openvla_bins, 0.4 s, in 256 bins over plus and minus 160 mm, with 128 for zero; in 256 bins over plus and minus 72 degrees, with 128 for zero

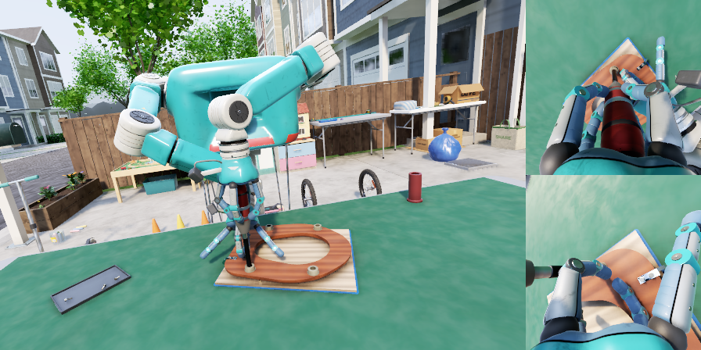R -47 196 647, 2 88 -47, 16 47 87, 6, tips 0 -12 111, 97 0 108, 0 7 108, -90 0 114. L -43 85 588, 10 97 24, -97 4 23, 27, tips 0 24 122, 16 0 122, 0 -17 122, -24 0 122. Base. Camera 382, -12 -96 -25

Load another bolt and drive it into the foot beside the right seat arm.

128 128 128 128 128 128 57 128 128 128 128 128 128 128 132 129 128 128 128 128 128 128 128 128 128 25 128 128 128 128 128 128 128 128 128 128 128 128 128 128 128
